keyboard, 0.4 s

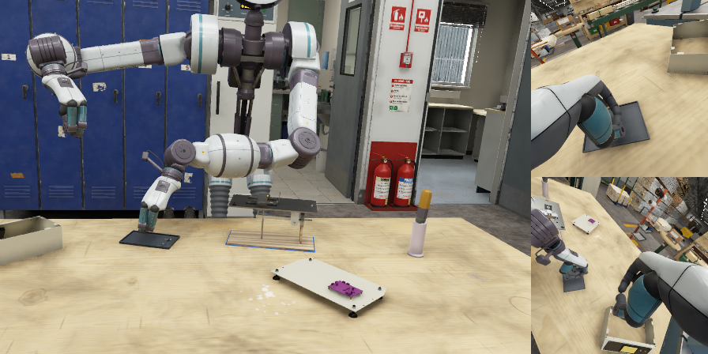R -514 238 1295, 0 100 0, 65 0 -76, 0, tips 24 46 133, 27 71 136, 9 54 92. L -320 507 1304, -26 96 2, -1 -2 100, 0, tips 25 -50 133, 28 -66 135, 9 -55 83. Base. Camera 532, 2 24 97, 100 -6 0

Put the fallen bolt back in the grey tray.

L> a1 f13 w1
